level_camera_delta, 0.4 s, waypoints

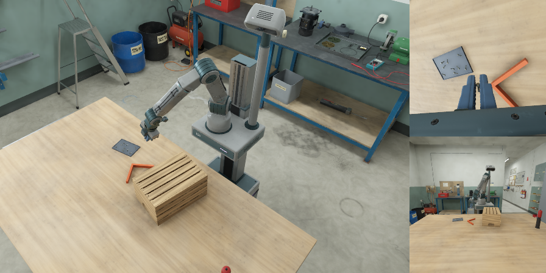R -299 1171 1234, -28 92 26, 62 38 -68, 6. Base. Camera 1351, 1 68 73, 100 -2 0

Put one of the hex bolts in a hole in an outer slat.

R580470430535461505494
